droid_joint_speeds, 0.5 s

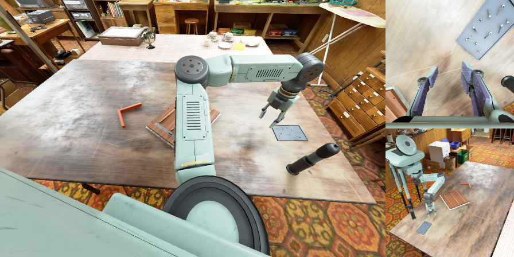R joints -29 104 89 97 76 90 -34, 713 -185 841, 0 0 -100, -56 -83 0, 52. Torso joints 578. Base. Head 19 53. Camera 226 24 1299, 56 19 -80, 32 -95 0

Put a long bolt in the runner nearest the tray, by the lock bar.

[0.57, 0.00, 0.08, -0.56, 0.00, 0.05, 0.00, 0.12, 0.000, 0.000, 0.000, 0.000, 0.00, 0.00]
